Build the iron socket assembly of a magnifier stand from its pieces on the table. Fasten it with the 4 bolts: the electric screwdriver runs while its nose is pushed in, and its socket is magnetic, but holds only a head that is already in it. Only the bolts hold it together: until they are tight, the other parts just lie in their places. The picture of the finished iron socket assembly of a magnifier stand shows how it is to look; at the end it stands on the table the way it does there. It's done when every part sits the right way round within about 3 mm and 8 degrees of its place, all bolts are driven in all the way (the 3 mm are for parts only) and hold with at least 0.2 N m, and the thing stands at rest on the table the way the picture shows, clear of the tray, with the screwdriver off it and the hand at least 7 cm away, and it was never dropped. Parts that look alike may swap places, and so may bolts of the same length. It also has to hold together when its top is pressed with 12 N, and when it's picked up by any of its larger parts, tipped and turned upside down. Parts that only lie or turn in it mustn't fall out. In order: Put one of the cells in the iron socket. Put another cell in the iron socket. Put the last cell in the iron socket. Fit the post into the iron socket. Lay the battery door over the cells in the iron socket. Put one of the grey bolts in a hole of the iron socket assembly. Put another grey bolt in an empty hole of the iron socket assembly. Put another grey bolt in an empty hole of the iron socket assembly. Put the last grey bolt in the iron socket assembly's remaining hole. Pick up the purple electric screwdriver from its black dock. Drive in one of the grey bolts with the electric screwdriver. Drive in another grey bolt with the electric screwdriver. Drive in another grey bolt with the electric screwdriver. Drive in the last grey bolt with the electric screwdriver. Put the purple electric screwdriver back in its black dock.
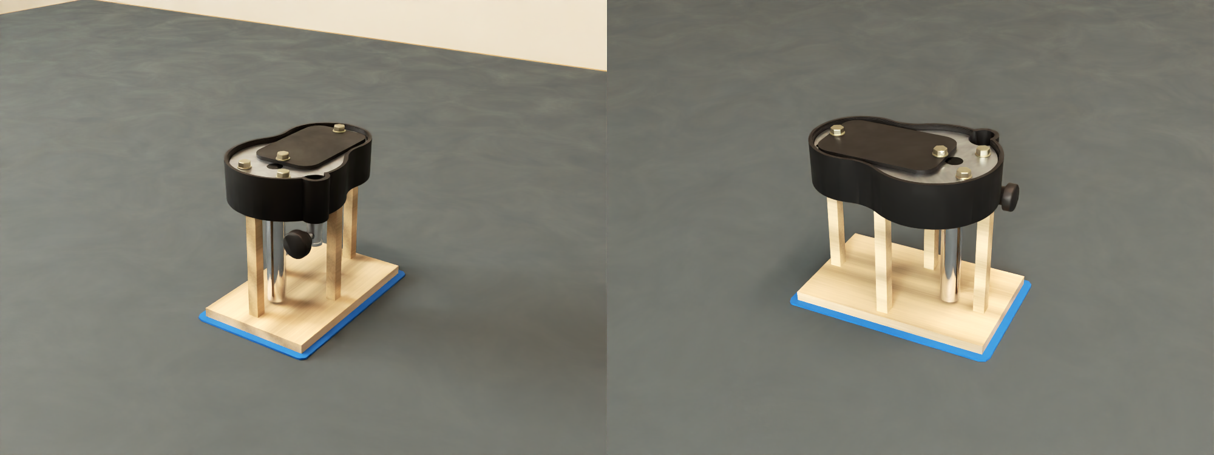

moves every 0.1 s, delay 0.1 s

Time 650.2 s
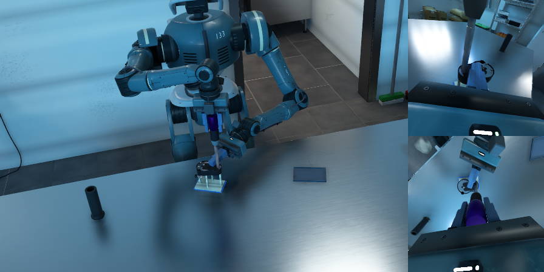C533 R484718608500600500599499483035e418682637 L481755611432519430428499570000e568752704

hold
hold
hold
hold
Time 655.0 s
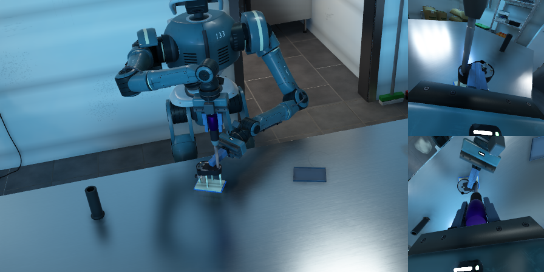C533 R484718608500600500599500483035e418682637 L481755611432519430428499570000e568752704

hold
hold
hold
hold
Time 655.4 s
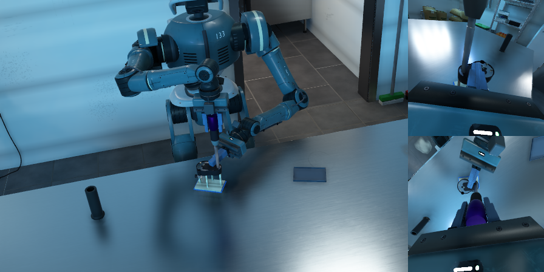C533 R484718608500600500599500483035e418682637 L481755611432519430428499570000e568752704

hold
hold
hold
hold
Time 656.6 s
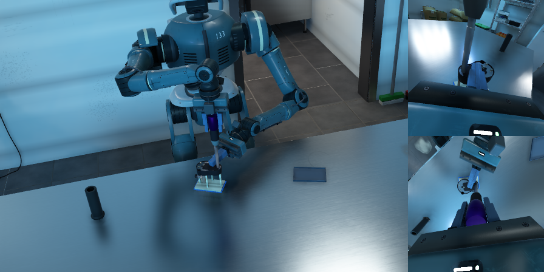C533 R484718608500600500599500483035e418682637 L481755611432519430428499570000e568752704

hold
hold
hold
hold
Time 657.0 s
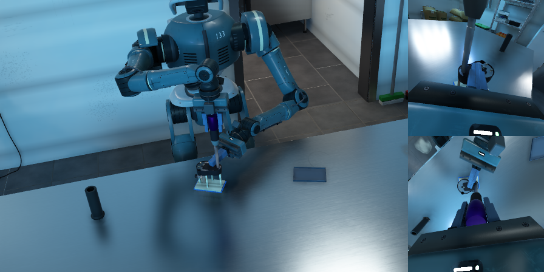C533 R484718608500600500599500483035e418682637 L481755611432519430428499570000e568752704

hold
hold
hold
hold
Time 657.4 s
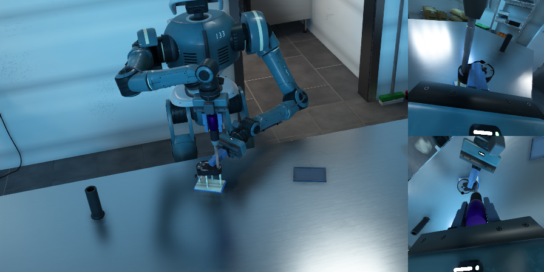C533 R484718608500600500599500483035e418682637 L481755611432519430428499570000e568752704

hold
hold
hold
hold
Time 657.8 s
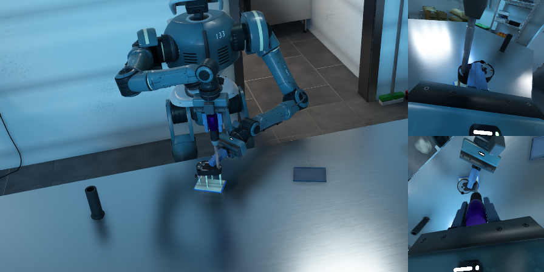C533 R484718608500600500599500483035e418682637 L481755611432519430428499570000e568752704

hold
hold
hold
hold
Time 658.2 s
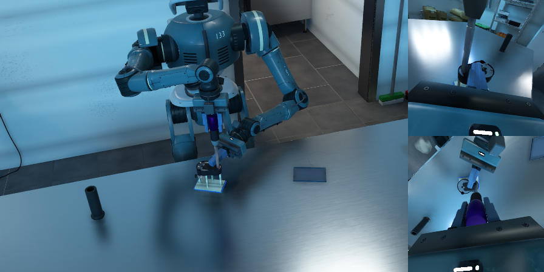C533 R484718608500600500599500483035e418682637 L481755611432519430428499570000e568752704

hold
hold
hold
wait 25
R500502500
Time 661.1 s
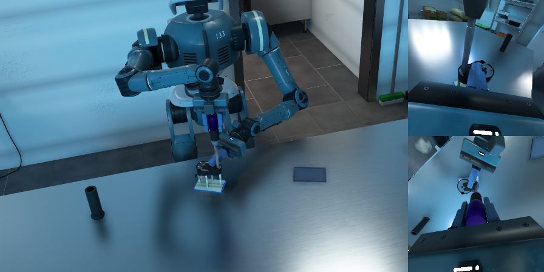C533 R484718608500600500599500483035e418682637 L481755611431519430428499570000e568752704

R500497500e499494501
R498492500e498487502
R493485500501500501500e496482503
R484483501503500503500e492479504
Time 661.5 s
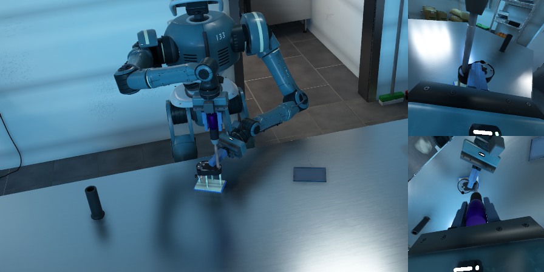C533 R484716608501600500599499483035e418680637 L481755611431518430428499570000e568754704

R475493501505500504500e487484504
R475503502506500504500e487491504
R486507502
R495505500501500501500e497497501
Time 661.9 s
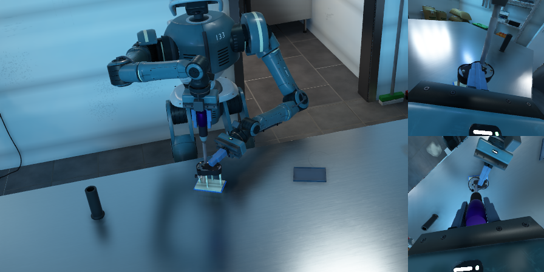C533 R475714609496600506598505483035e413673639 L481755611431519430428499570000e568753704

hold
R500500500
hold
hold
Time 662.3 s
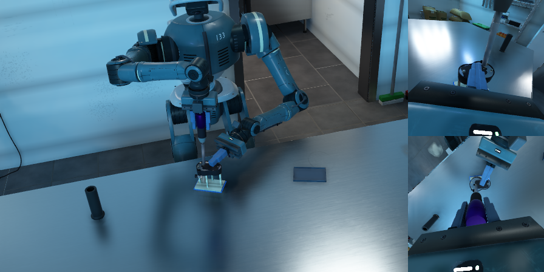C533 R474715609496600506598506483035e412672639 L481755611431519430428499570000e568754704

hold
hold
hold
hold
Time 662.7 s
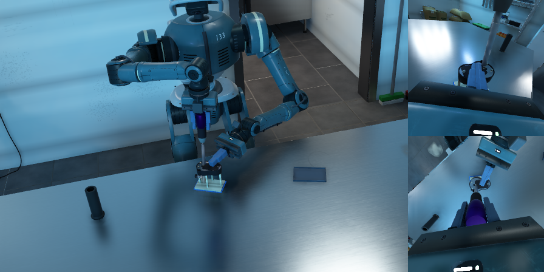C533 R474715609496600506598505483035e412672639 L481755611431519430428499570000e568754704

hold
hold
hold
hold
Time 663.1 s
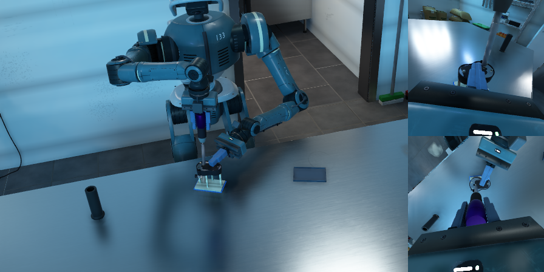C533 R474715609496600506598505483035e412673639 L481755611431519430428499570000e568754704

hold
hold
hold
hold
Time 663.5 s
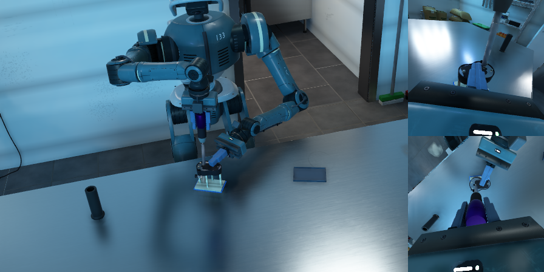C533 R474715609496600506598505483035e412673639 L481755611431519430428499570000e568754704

hold
hold
hold
hold
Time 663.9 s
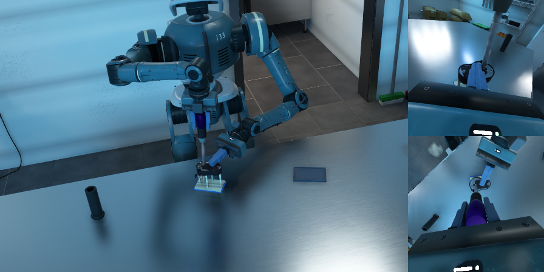C533 R474715609496600506598505483035e412673639 L481755611431519430428499570000e568754704

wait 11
R500500500
R501500501501500501500
hold
hold
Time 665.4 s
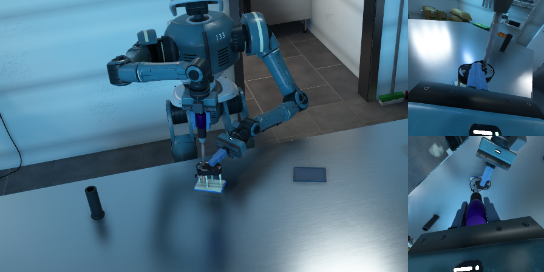C533 R474715609495600507598506483035e412673639 L481755611431519430428499570000e568754704

hold
hold
hold
hold
hold
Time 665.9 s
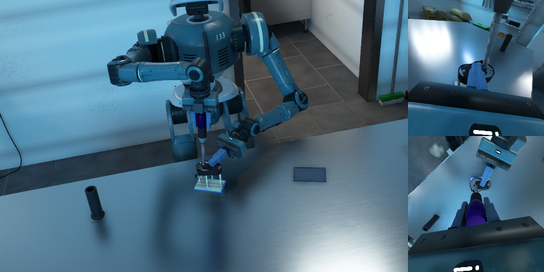C533 R474715609495600507598506483035e413673639 L481755611431519430428499570000e568754704

hold
hold
hold
hold
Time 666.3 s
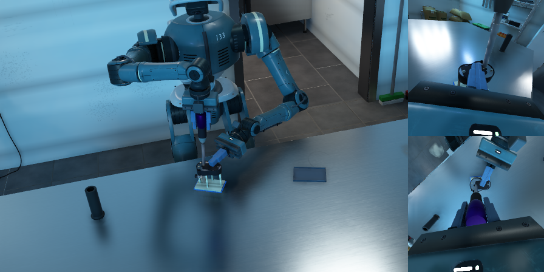C533 R474715609495600507598506483035e413673639 L481755611431519430428499570000e568754704

hold
hold
hold
hold
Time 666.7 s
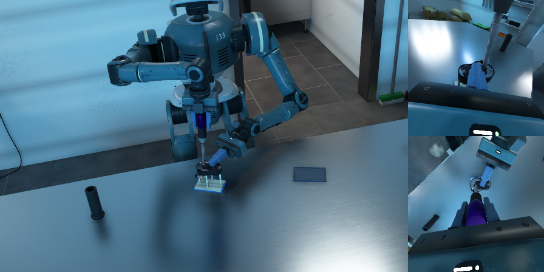C533 R474715609495600507598506483035e413673639 L481755611431519430428499570000e568754704

hold
hold
hold
hold
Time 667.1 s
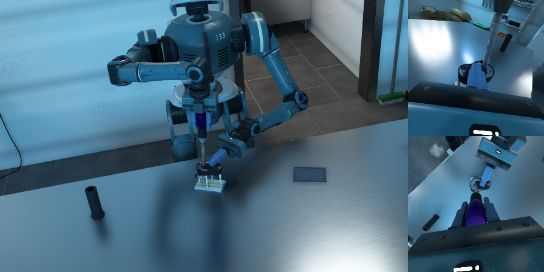C533 R474715609495600507598506483035e413673639 L481755611431519430428499570000e568754704

hold
hold
hold
hold
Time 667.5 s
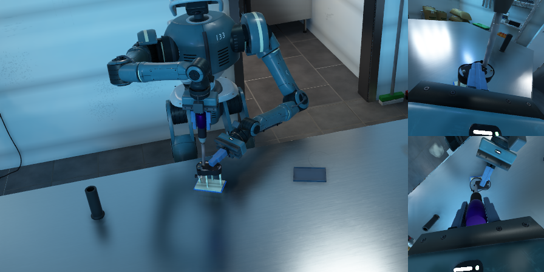C533 R474715609495600507598506483035e413673639 L481755611431519430428499570000e568754704

hold
hold
hold
hold
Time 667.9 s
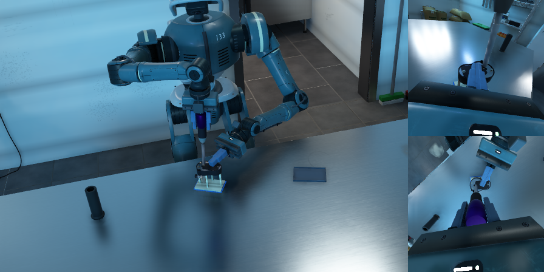C533 R474715609495600507598506483035e413673639 L481755611431519430428499570000e568754704

hold
hold
hold
hold
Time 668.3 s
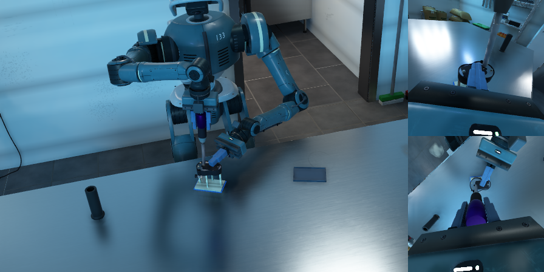C533 R474715609495600507598506483035e413673639 L481755611431519430428499570000e568754704

R500501499
R500503500
R500504500
R499504500
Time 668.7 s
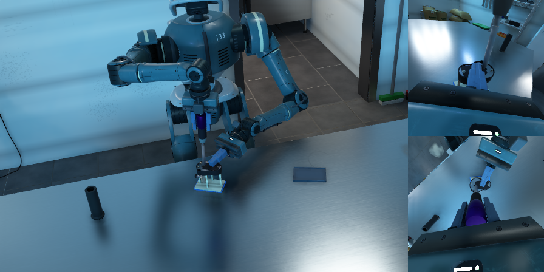C533 R474716609495600507598506483035e413673639 L481755611431519430428499570000e568754704

R499505500
hold
hold
R500504500
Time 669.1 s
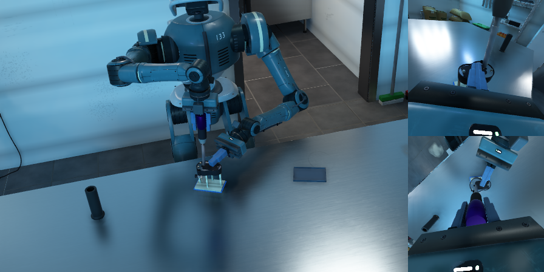C533 R474717609495600507598506483035e412673639 L481755611431519430428499570000e568754704

hold
hold
hold
R500505500
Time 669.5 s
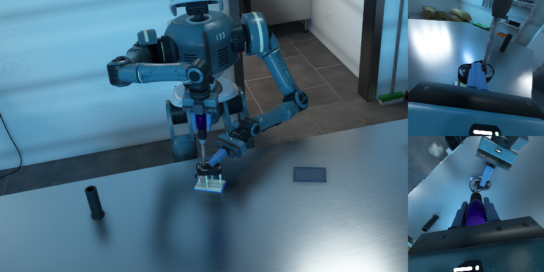C533 R474717609495600507598506483035e412673639 L481755611431519430428499570000e568754704

R500504499
R500503500
hold
hold
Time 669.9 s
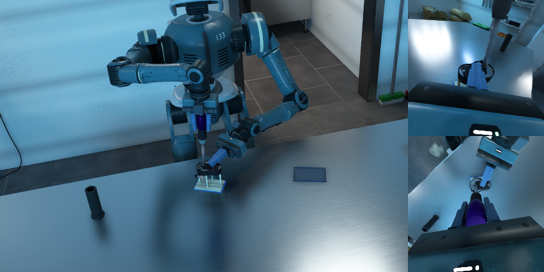C533 R474717609495600507598507483035e412673639 L481755611431519430428499570000e568754704

hold
hold
Re499516497
hold
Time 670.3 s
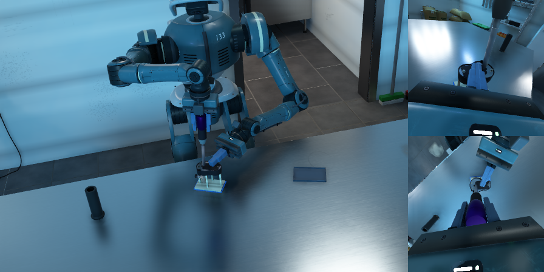C533 R474717609495600507598507483035e412673639 L481755611431519430428499570000e568754704

R499504500500500499500
R499504501
R498504502499500498500
R497504503498500498500
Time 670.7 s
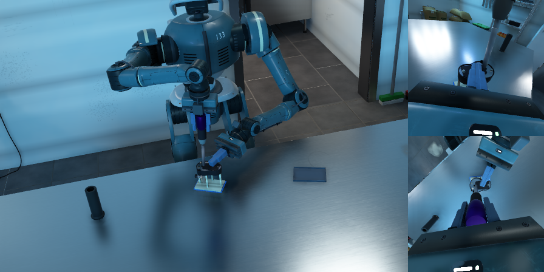C533 R474717610495600506598506483035e412677638 L481755611431519430428499570000e568753704

R497503503498500498500
R497504503498500498500
R497504503498500498500
R498504502498500498500
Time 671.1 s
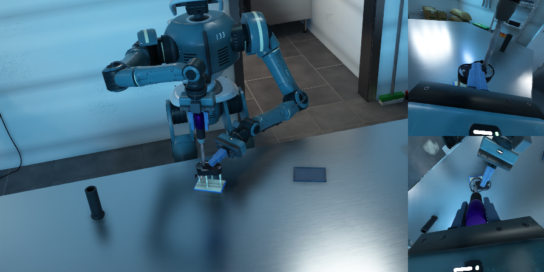C533 R473717611499600502599502483035e408677639 L481755611431519430428499570000e568753704

R498504501
R499504501499500499500
R499504501
hold
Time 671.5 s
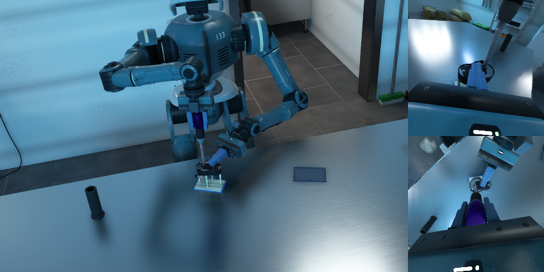C533 R472717612500600500599500483035e405678639 L481755611431519430428499570000e568753704

R500504499
R500505499
hold
hold
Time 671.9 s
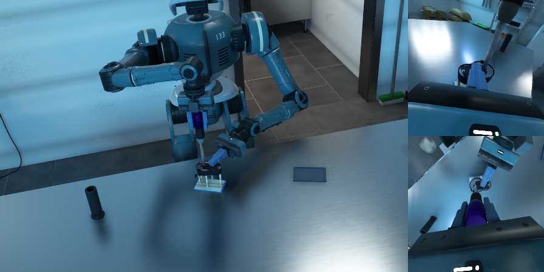C533 R472718612500600500599500483035e405678639 L481755611431519430428499570000e568753704

hold
hold
hold
hold
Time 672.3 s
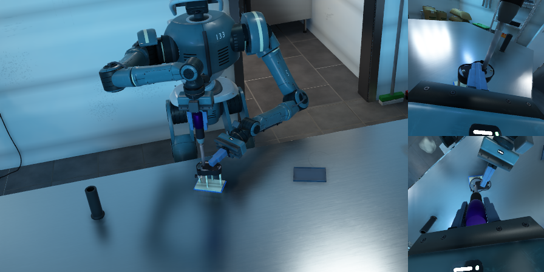C533 R472718612500600500599500483035e405678639 L481755611431519430428499570000e568753704

hold
R500505499
hold
hold
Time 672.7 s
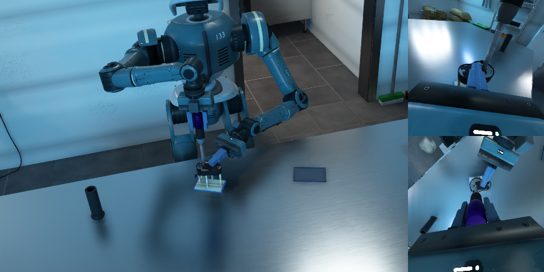C533 R472718612500600500599500483035e405678639 L481755611431519430428499570000e568753704

hold
hold
hold
hold
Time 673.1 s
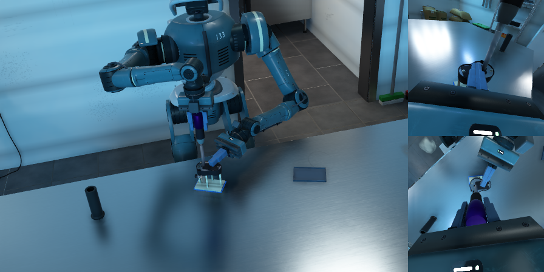C533 R472718612500600500599500483035e405678639 L481755611431519430428499570000e568753704

hold
hold
R500505500
hold
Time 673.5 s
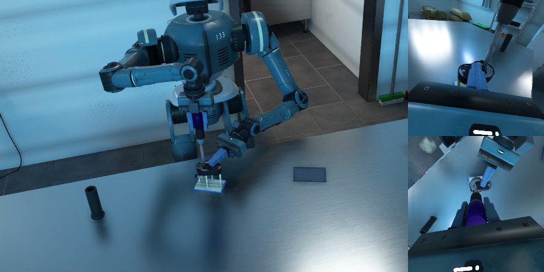C533 R472718612500600500599500483035e405678639 L481755611431519430428499570000e568753704

R500504499
hold
hold
hold
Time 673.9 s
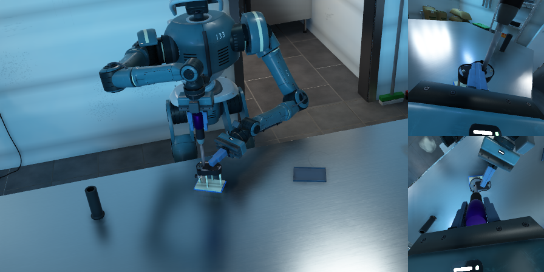C533 R472718612500600500599500484035e405678639 L481755611431519430428499570000e568753704

hold
hold
hold
hold
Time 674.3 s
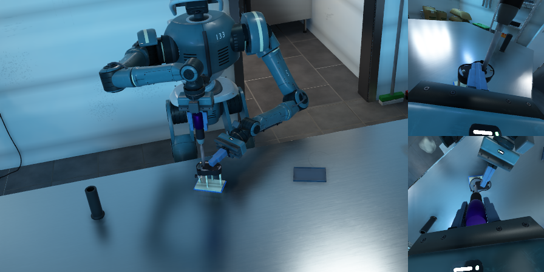C533 R472718612500600500599500483035e405678639 L481755611431519430428499570000e568753704

Re502527497
Re502527497
Re502527497
Re502527497
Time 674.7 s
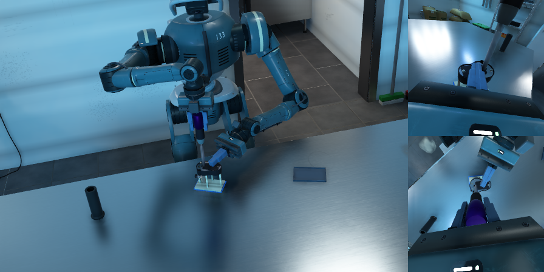C533 R472718612500600500599500483035e405678639 L481755611431519430428499570000e568753704

Re502527497
Re502527497
hold
hold
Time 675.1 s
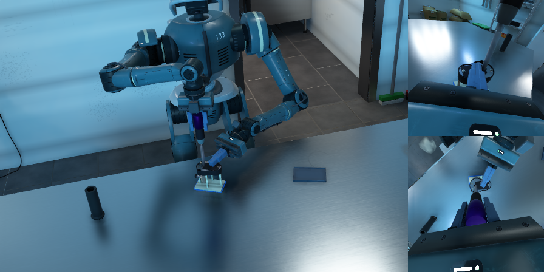C533 R472718612500600500599500483035e405678639 L481755611431519430428499570000e568753704

hold
hold
hold
hold
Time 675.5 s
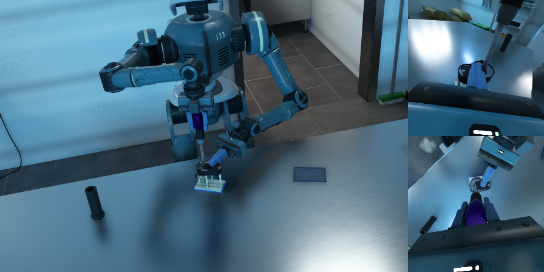C533 R472718612500600500599500483035e405678639 L481755611431519430428499570000e568753704

hold
hold
hold
hold
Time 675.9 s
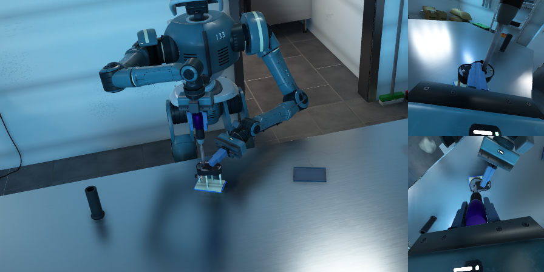C533 R472718612500600500599500483035e405678639 L481755611431519430428499570000e568753704

hold
hold
hold
hold
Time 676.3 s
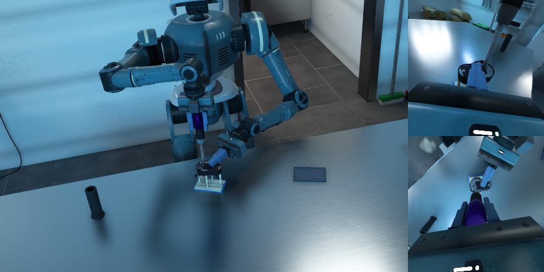C533 R472718612500600500599500483035e405678639 L481755611431519430428499570000e568753704

hold
hold
hold
hold
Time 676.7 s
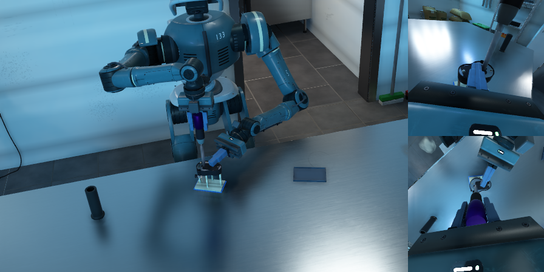C533 R472718612500600500599500483035e405678639 L481755611431519430428499570000e568753704

hold
hold
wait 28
R500502500
R500498500
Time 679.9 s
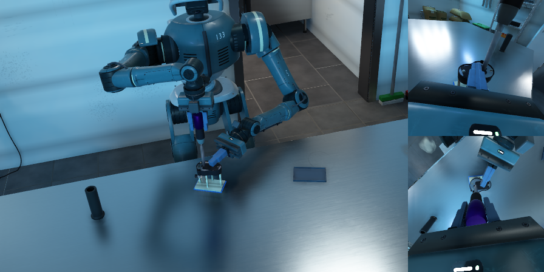C533 R472718612500600500599500483035e405678639 L481755611431519430428499570000e568753704

R499492501
R498485503
R496484506
R493494509
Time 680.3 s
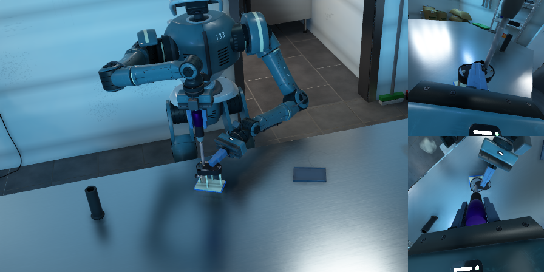C533 R472715613500600500599500483035e405677640 L481755611431519430428499570000e568753704

R493503509
R496507505
R499506501
hold
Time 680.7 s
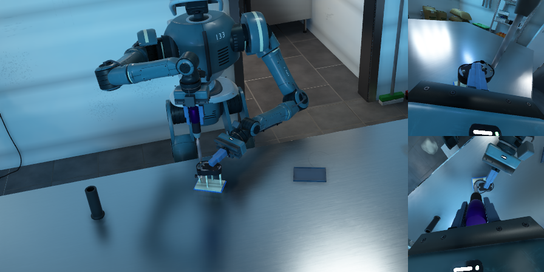C533 R469715616500600500599500483035e401677641 L481755611431519430428499570000e568753704

hold
R500500500
hold
hold
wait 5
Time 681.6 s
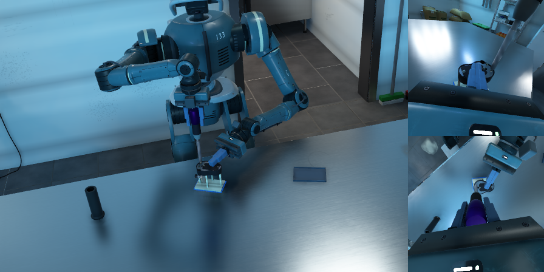C533 R469716616500600500599500483035e401677640 L481755611431519430428499570000e568753704

hold
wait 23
R500500499
R500502499
R500504500
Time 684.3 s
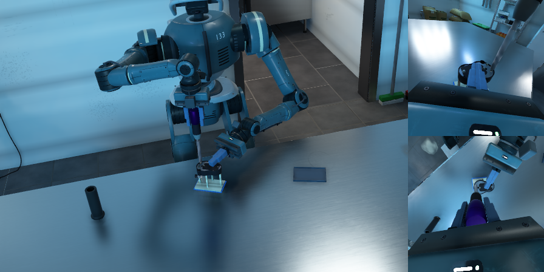C533 R469716616500600500599500483035e401677640 L481755611431519430428499570000e568753704

R500504500
R500504500
R500505500
hold
